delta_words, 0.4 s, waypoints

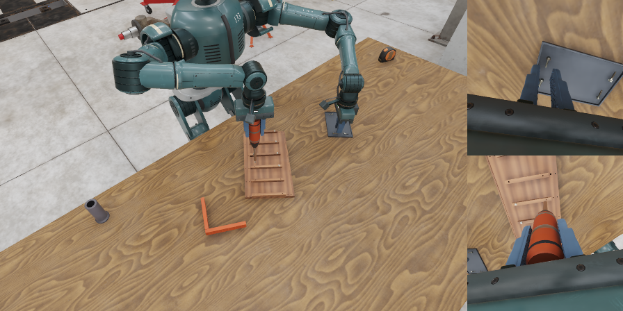R 22 644 635, 0 100 0, -100 0 -7, 36. L 359 810 800, 0 100 0, 6 0 100, 17. Base. Camera 851, -5 76 64, 100 7 0

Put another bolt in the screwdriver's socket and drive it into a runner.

R left 1 down 9 near 2 cw 1 close 36 L right 0 tipaway 0 B500500500
